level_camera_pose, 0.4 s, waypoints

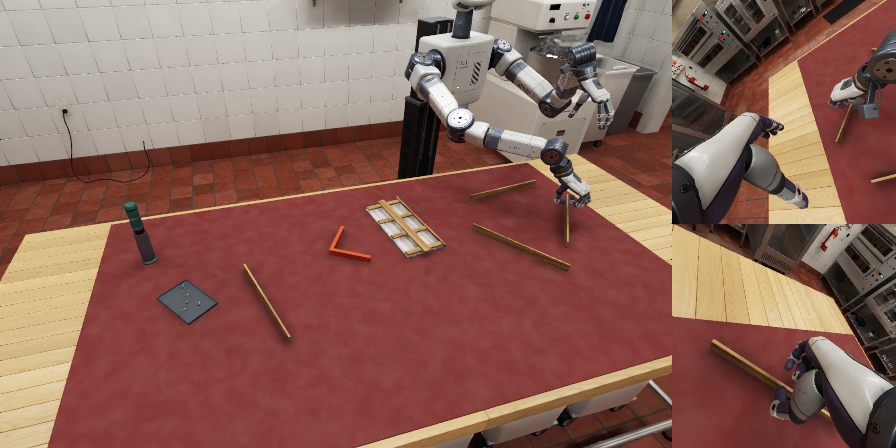R 810 790 1172, 0 100 0, 91 0 -41, 15, tips 17 25 106, 17 68 108, 7 43 74, -10 40 66, -21 39 60. L 889 558 1376, 0 100 0, -51 0 86, 96, tips 15 12 123, 21 -106 124, 4 -106 125, -13 -107 122, -28 -104 102. Base. Camera 833, 0 59 81, 100 0 0
R703697543500600500591500459015t500500500i500500500m500500500r500500500l500500500 L722640594500600500449500586096t500500500i500500500m500500500r500500500l500500500 B500500500

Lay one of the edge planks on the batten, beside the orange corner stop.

R702704542500600499591500458005t500508498i501494497m500500495r500500495l501501496
